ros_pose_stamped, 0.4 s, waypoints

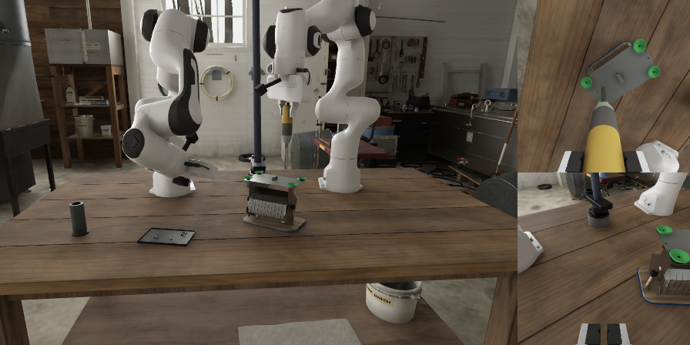R 419 -230 178, -74 46 -48, 52 85 0, 6. L 430 49 366, 0 -1 -100, -93 -37 1, 32. Camera 1491 -137 473, -96 9 -27, 9 100 1
right_pose: {position: {x: 0.4186, y: -0.2298, z: 0.1781}, orientation: {x: -0.233, y: -0.830, z: -0.139, w: 0.488}}
right_gripper: {position: 0.0055}
left_pose: {position: {x: 0.4302, y: 0.0491, z: 0.3659}, orientation: {x: 0.827, y: -0.561, z: 0.001, w: 0.004}}
left_gripper: {position: 0.0318}

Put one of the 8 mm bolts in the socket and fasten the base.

right_pose: {position: {x: 0.4319, y: -0.2401, z: 0.1604}, orientation: {x: 0.034, y: -0.899, z: 0.016, w: 0.435}}
right_gripper: {position: 0.0078}
left_pose: {position: {x: 0.4342, y: 0.0772, z: 0.3428}, orientation: {x: 0.828, y: -0.561, z: -0.001, w: 0.001}}
left_gripper: {position: 0.0008}
